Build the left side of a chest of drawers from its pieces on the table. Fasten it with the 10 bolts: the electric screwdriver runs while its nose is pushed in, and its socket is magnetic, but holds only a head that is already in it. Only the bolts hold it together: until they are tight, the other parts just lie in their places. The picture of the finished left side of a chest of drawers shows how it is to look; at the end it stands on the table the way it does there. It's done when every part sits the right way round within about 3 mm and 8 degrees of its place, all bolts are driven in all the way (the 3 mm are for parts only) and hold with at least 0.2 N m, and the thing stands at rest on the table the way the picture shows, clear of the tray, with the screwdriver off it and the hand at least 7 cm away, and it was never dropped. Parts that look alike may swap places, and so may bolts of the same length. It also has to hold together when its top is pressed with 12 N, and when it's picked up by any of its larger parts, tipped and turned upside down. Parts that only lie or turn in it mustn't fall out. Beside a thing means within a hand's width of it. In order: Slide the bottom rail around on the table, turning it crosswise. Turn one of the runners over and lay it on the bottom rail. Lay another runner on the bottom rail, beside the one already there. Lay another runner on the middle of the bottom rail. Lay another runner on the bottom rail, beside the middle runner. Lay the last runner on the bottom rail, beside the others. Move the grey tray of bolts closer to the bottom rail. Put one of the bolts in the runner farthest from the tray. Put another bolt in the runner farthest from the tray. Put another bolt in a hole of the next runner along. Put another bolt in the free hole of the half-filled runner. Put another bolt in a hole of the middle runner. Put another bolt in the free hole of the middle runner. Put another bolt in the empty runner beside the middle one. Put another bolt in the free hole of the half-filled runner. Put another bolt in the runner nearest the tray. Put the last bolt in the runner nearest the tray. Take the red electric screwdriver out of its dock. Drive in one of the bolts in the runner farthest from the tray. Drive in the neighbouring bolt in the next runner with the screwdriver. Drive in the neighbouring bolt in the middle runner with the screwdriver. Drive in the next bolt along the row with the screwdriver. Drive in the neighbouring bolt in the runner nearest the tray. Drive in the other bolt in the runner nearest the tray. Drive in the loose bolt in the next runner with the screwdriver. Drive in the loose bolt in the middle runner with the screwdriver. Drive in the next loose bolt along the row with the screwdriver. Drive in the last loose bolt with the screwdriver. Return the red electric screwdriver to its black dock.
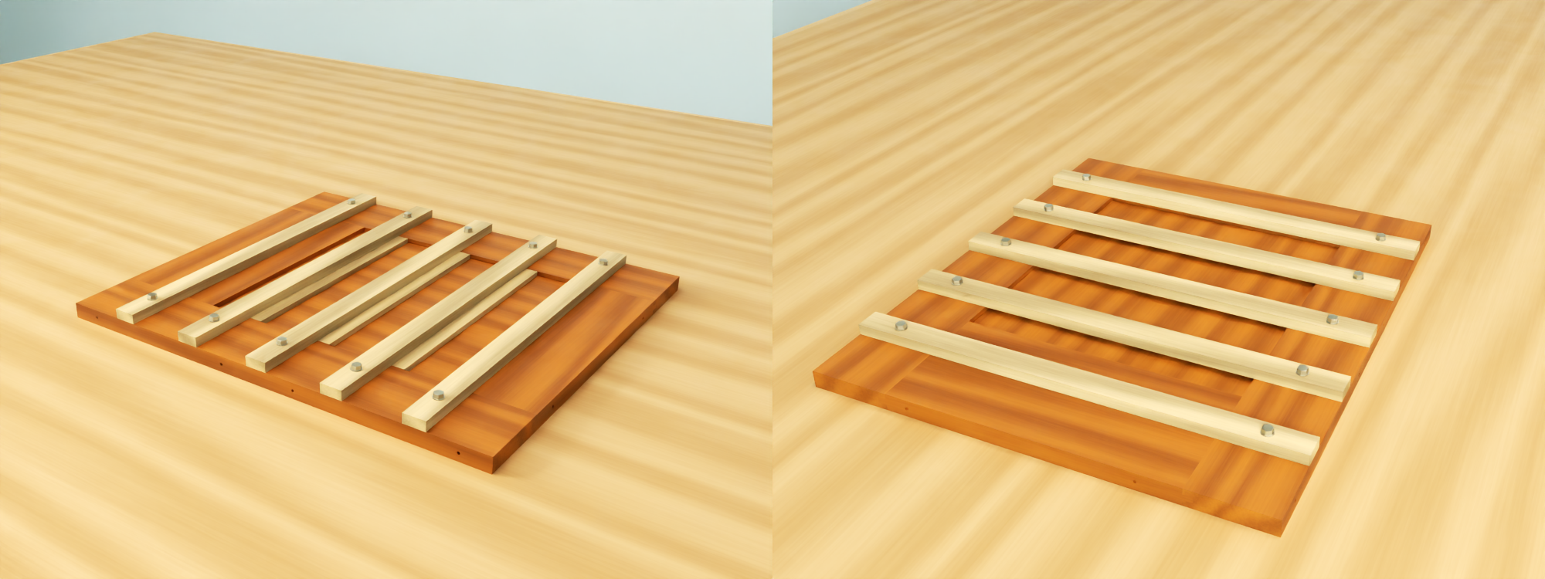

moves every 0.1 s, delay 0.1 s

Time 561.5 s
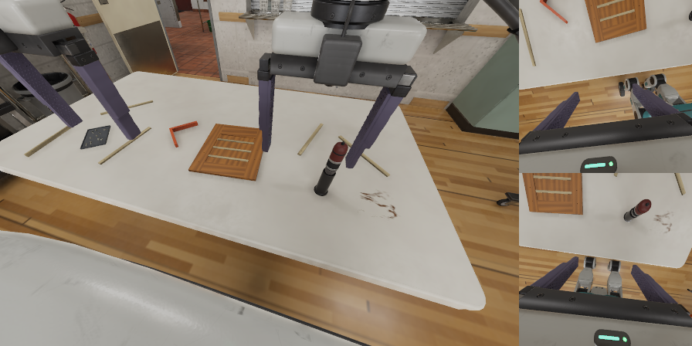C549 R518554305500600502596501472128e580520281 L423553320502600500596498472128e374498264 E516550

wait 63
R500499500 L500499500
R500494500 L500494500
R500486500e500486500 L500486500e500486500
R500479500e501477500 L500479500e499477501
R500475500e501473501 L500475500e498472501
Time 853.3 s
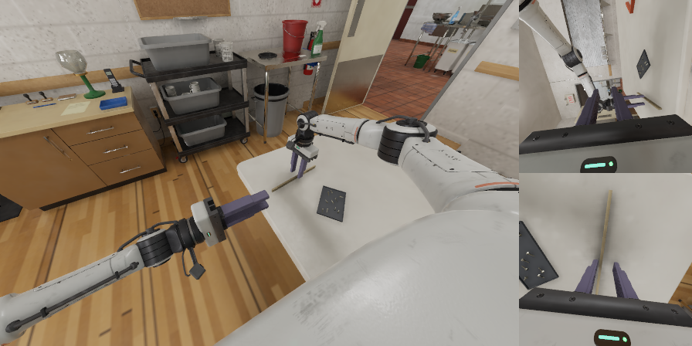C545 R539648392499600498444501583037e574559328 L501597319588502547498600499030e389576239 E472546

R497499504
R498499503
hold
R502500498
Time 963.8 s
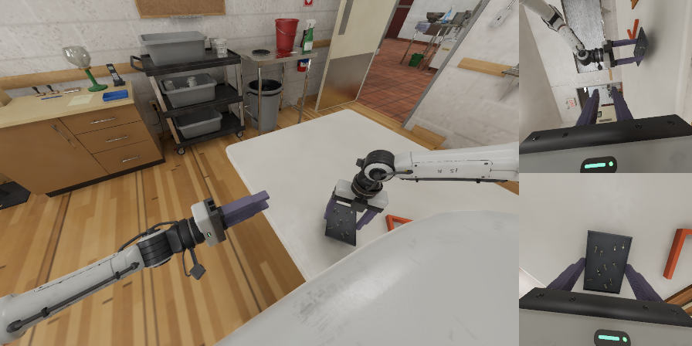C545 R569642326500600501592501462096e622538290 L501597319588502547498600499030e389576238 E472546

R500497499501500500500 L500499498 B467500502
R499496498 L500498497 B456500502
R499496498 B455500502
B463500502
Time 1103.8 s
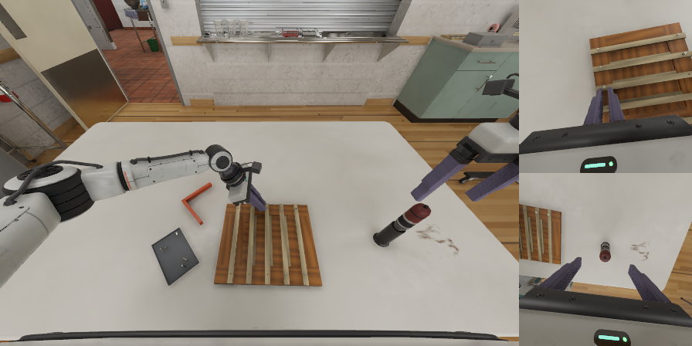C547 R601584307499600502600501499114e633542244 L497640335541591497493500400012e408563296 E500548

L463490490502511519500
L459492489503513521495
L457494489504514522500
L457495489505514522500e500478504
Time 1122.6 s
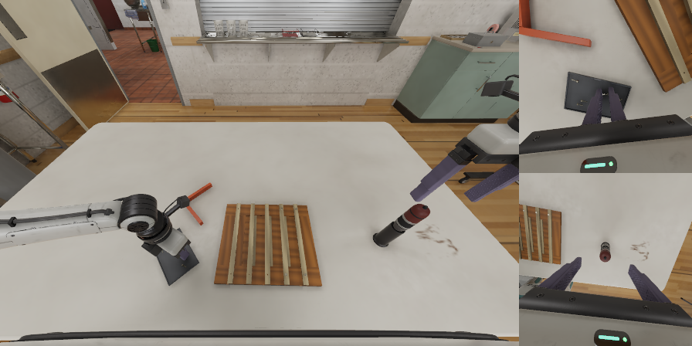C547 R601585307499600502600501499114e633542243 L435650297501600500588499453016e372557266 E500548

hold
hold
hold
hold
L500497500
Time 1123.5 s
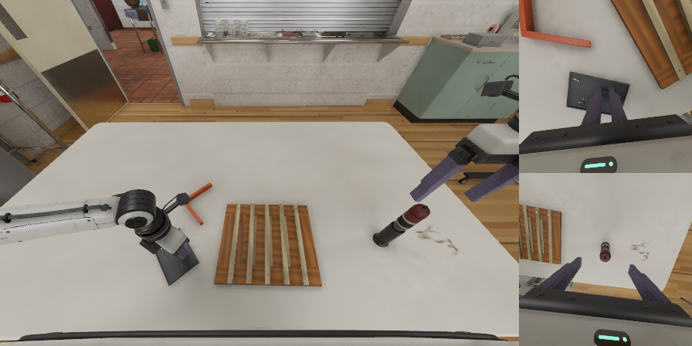C547 R601585307499600502600501499114e633542244 L435645297500600497586499449013e372555267 E500548

L499493500492518506500
L499496500490522509500
L498497500490524510500
L498498500491524511500e526499530
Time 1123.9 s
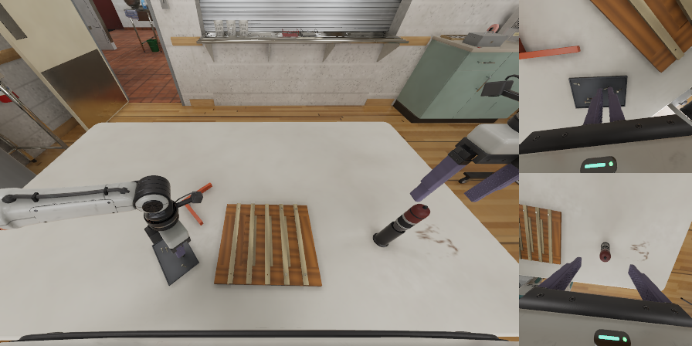C547 R601585307499600502600501499114e633542243 L434643297485598486566499424013e379556277 E500548

L498498500492524512500
L499498500493524513500
L500498501494524513500
L500499501495524514500
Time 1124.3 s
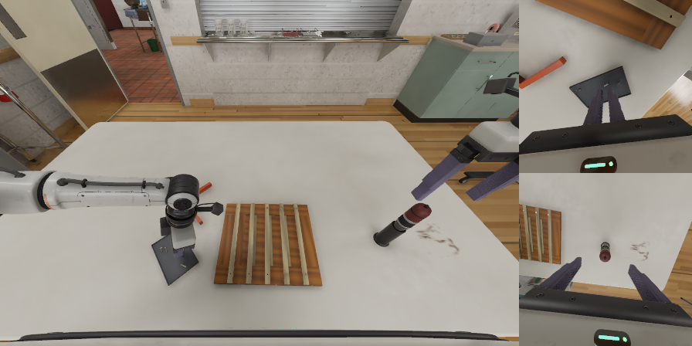C547 R601584307499600502600501499114e633542244 L434642297462591485534499406013e392555289 E500548

L500499500497524514500
L500499500498524514500e533502518
L501499500499524514500e538494519
L501499500501524514500
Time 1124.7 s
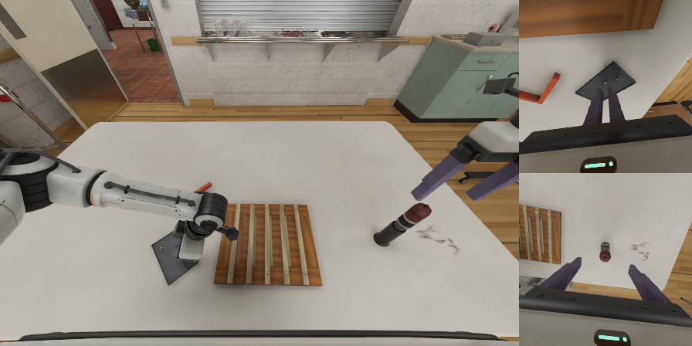C547 R601584307499600502600501499114e633542244 L435642297440580500498499400013e407556297 E500548

L501500500502524514500e538503512
L501501499503523513500
L502499501504522512500
L502499500503516509500
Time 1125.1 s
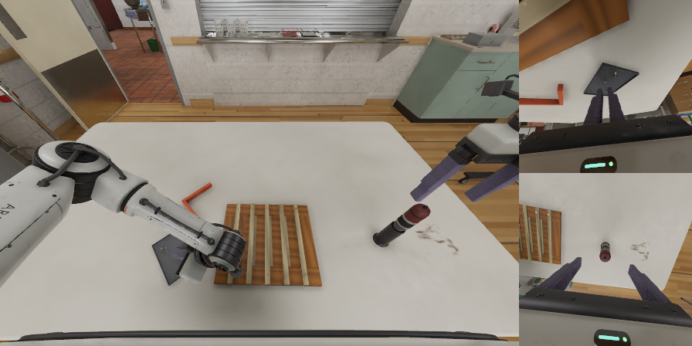C547 R601584307499600502600501499114e633542244 L435642297430568524467500405013e419557301 E500548

L501500499502510505500
L500501500501505503500
L500500500
hold
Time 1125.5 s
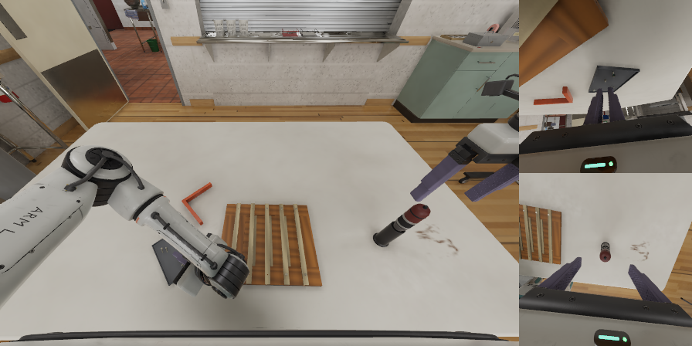C547 R601584307499600502600501499114e633542244 L436642297430561536454499411013e426560301 E500548

hold
hold
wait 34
L500501500
L500503500
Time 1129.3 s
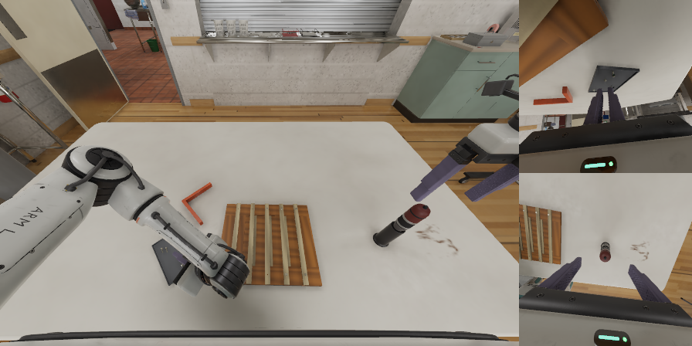C547 R601584307499600502600501499114e633542244 L436642297429562535455499411013e427560301 E500548

L499505499
L499508499
L499510499
L499509499
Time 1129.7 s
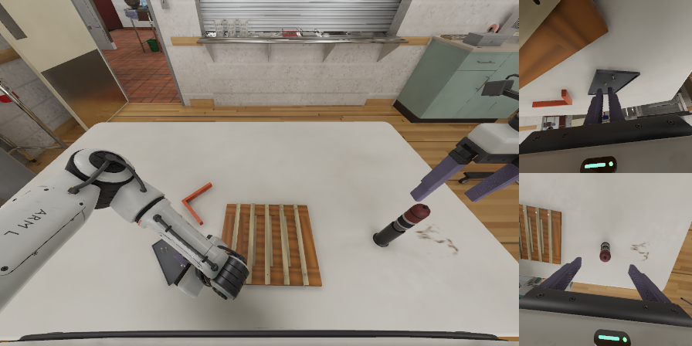C547 R601584307499600502600501499114e633542244 L436645296429561535455499411013e427562301 E500548

L499507499
L500505499
L500503500
hold
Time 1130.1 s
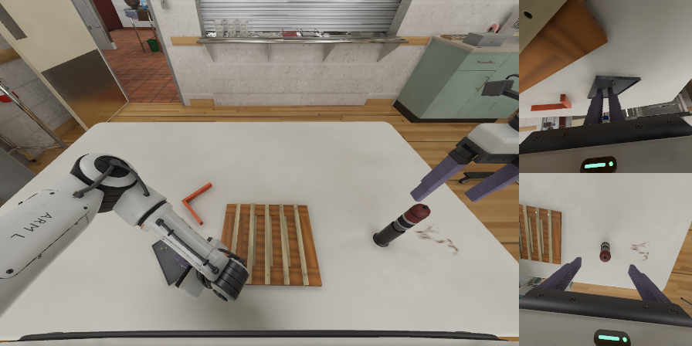C547 R601584307499600502600501499114e633542244 L435648296429561535455499411013e427564300 E500548

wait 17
L500500500500500500487
hold
hold
hold
hold
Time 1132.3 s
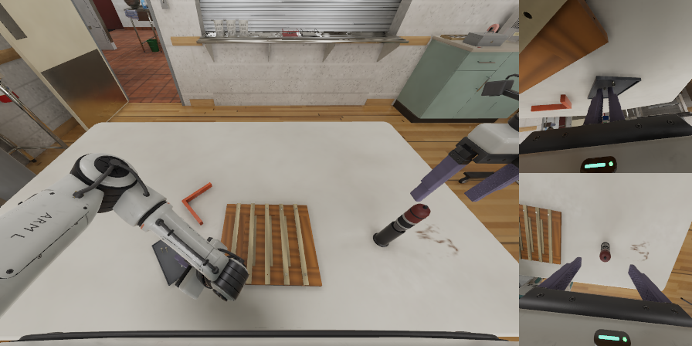C547 R601584307499600502600501499114e633542244 L435648296429562535455499411006e427564300 E500548

hold
L500499500
L500495500
L502490500499500499500
L507486499498499496500
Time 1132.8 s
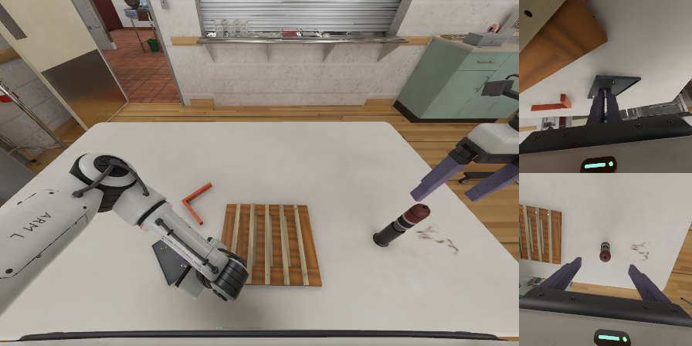C547 R601584307499600502600501499114e633542244 L435646296430562535455499411006e426562301 E500548

L514484497496497492500
L524485495494495487500
L531488493492493482500
L536491492491492479500
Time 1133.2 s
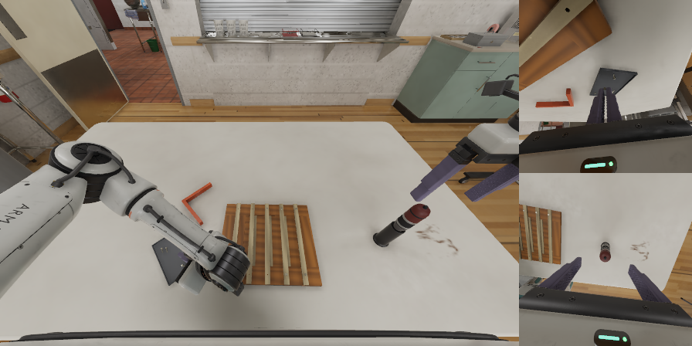C547 R601584307499600502600501499114e633542244 L442640295437572529458499409006e423557302 E500548

L540493491491492477500
L542494491491492476500e478492495
L542496491492492475500
L542498491493492475500
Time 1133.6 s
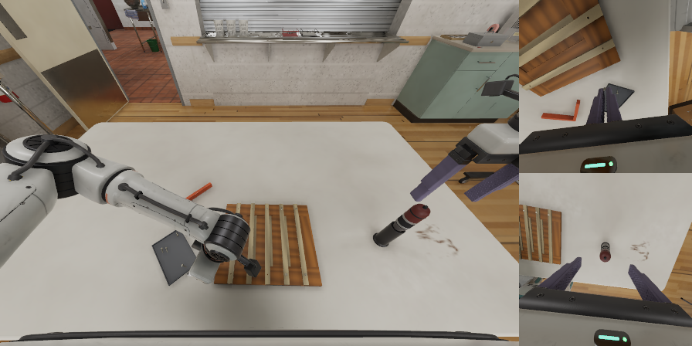C547 R601585307499600502600501499114e633542243 L458637291462592511469499405006e414553300 E500548

L541501490494492475500
L542503490495491474500
L542504491496491474500
L540506491496492475500
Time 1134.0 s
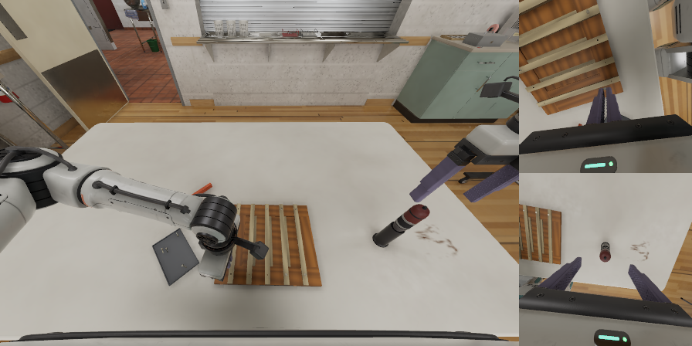C547 R601585307499600502600501499114e633542243 L476637287498600500481499402006e404557296 E500548

L539507491497493476500
L538508492498493477500
L534509492499493479500e488522484
L525507494499495485500
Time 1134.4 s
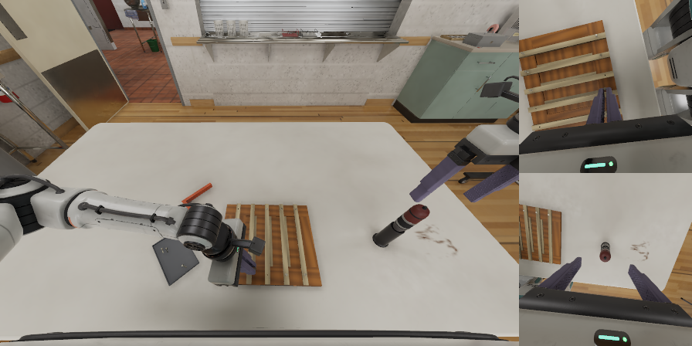C547 R601585307499600502600501499114e633542243 L493639284533594497492499400006e397566288 E500548

L515504496499497491500
L507502498500499496500
hold
hold
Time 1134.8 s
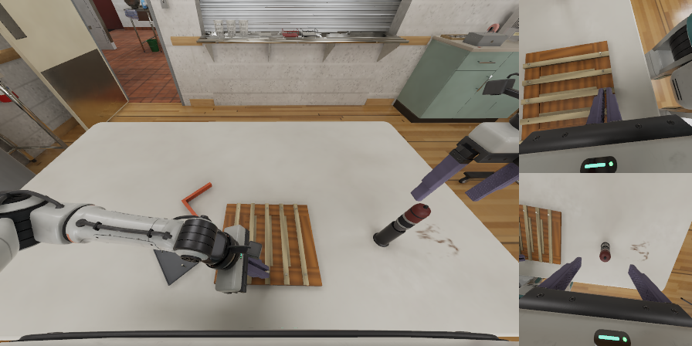C547 R601584307499600502600501499114e633542244 L501640282548588498497499400006e395571285 E500548

L499501500500500500500
hold
L500500500
hold
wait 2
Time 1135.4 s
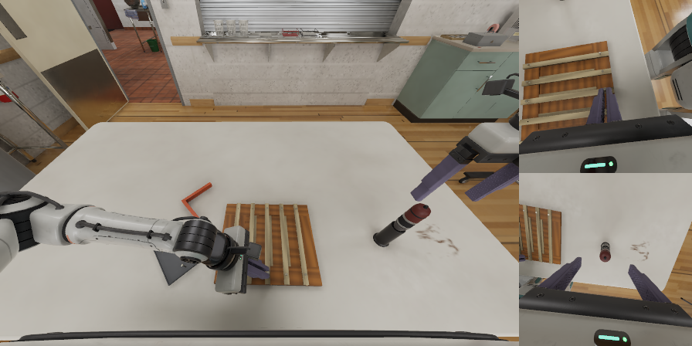C547 R601584307499600502600501499114e633542244 L501640282548588498497499400006e395571285 E500548

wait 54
L500501500
L500503500
L500505501
L500507501
L500507500
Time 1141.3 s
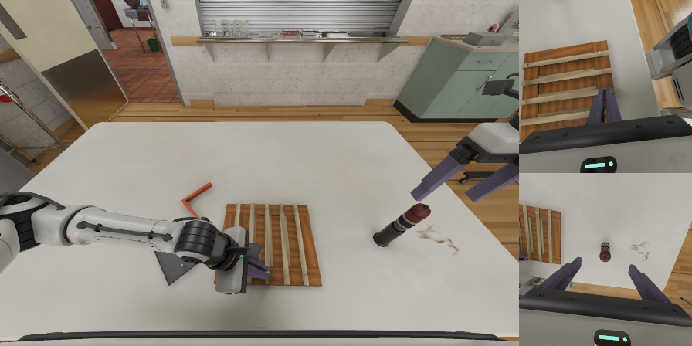C547 R601584307499600502600501499114e633542244 L501642282548588498497499400006e395571284 E500548

L500506499
L500504500
L500503500
L500502500
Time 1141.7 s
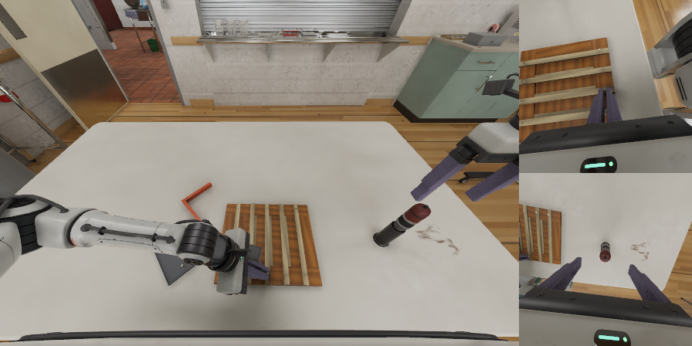C547 R601584307499600502600501499114e633542244 L501644282548588498497499400006e395572284 E500548

L500502500
hold
L500503501
L500504501
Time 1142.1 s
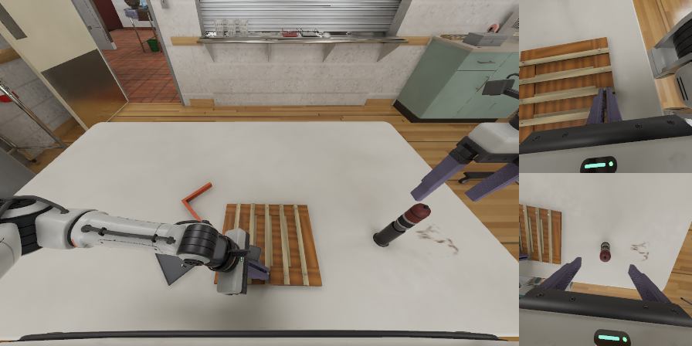C547 R601584307499600502600501499114e633542244 L501645282548588498497499400006e395573284 E500548

L500505501
hold
L500506501
hold
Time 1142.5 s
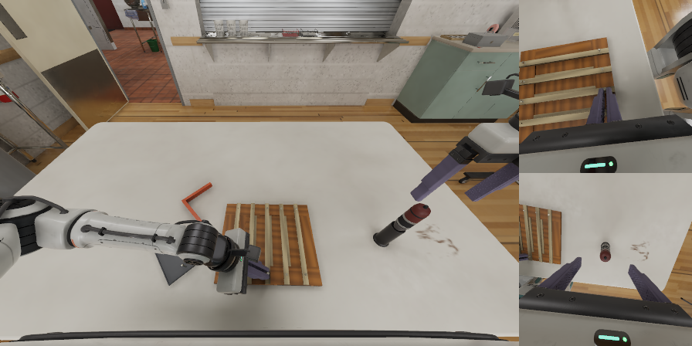C547 R601584307499600502600501499114e633542244 L501645282549587498497499400006e395573284 E500548

hold
hold
hold
hold
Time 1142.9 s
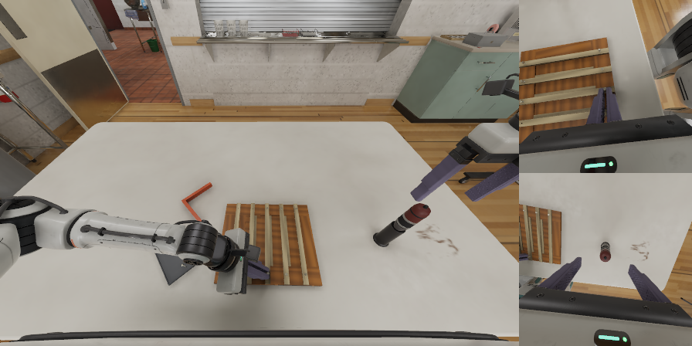C547 R601584307499600502600501499114e633542244 L501645282549587498497499400006e395573284 E500548

hold
hold
hold
hold
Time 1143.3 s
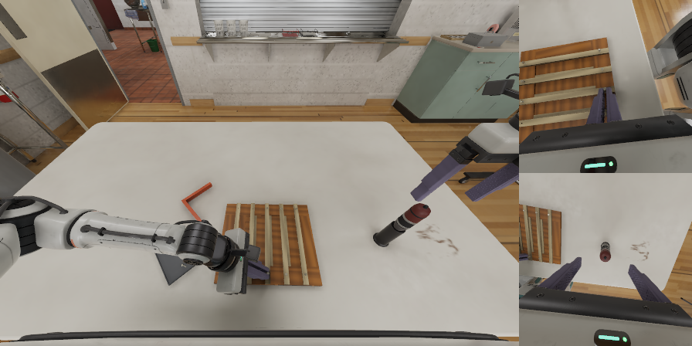C547 R601584307499600502600501499114e633542244 L501645282549587498497499400006e395573284 E500548

hold
hold
hold
hold
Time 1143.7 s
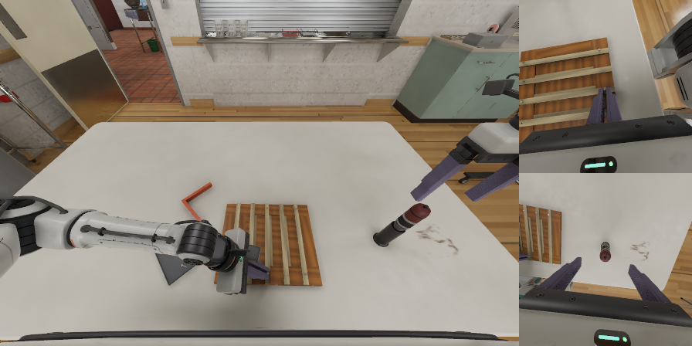C547 R601584307499600502600501499114e633542244 L501645282549587498497499400006e395573284 E500548

hold
hold
hold
hold
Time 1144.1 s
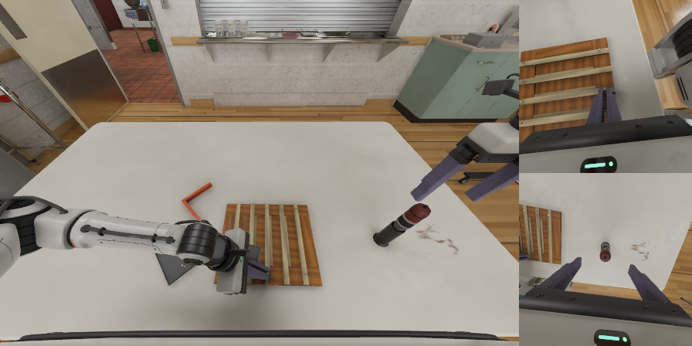C547 R601584307499600502600501499114e633542244 L501645282549587498497499400006e395573284 E500548

hold
hold
hold
hold
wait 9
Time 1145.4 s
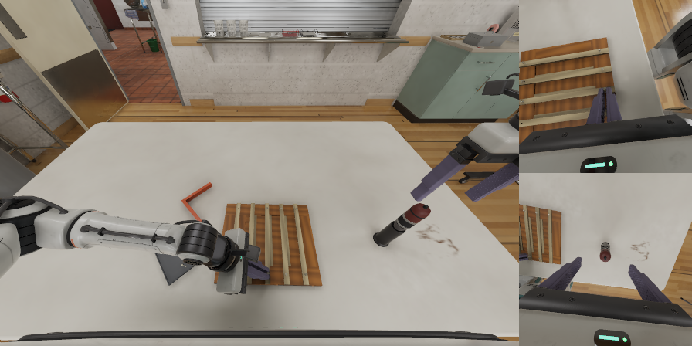C547 R601584307499600502600501499114e633542244 L501645282549587498497499400006e395573284 E500548

hold
hold
hold
hold
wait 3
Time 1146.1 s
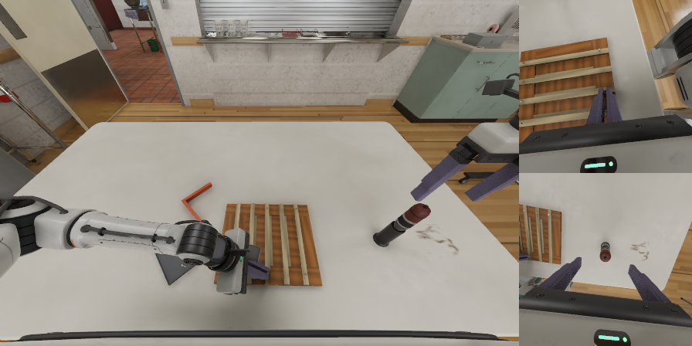C547 R601584307499600502600501499114e633542244 L501645282549587498497499400006e395573284 E500548

hold
hold
hold
hold
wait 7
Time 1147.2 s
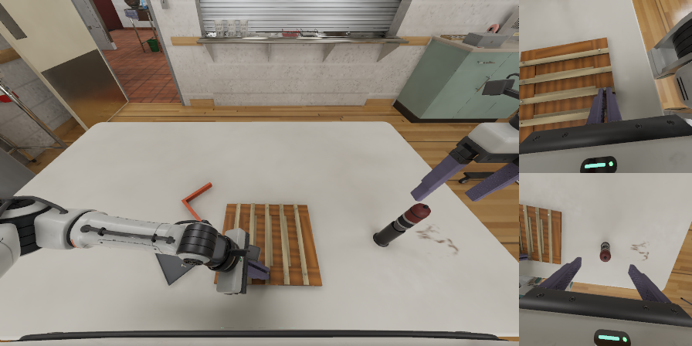C547 R601584307499600502600501499114e633542244 L501645282549587498497499400006e395573284 E500548

hold
hold
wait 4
L500504501
L500502501
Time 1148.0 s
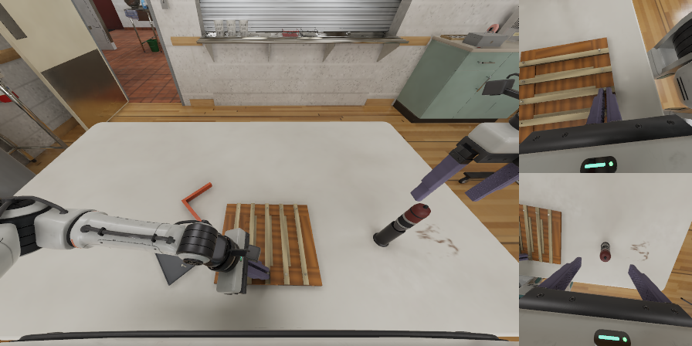C547 R601584307499600502600501499114e633542244 L501645282549587498497499400006e395573284 E500548

L499500500
L499498500
hold
L500499501
